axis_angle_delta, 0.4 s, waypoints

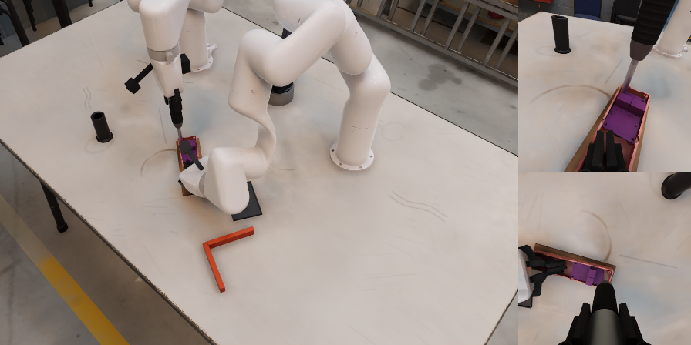R 371 -55 185, -1 0 -100, -34 -94 0, 30. L 421 46 35, -23 -86 -45, -97 17 17, 3. Camera 933 750 1001, -49 -43 -76, -67 74 1

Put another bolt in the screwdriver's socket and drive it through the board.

right position: -0.1 -0.1 1.0; rotation: 0.75 0.53 0.39 0.2; gripper: 0.0
left position: -0.3 0.0 -0.4; rotation: 0.87 0.40 0.30 0.5; gripper: 0.7
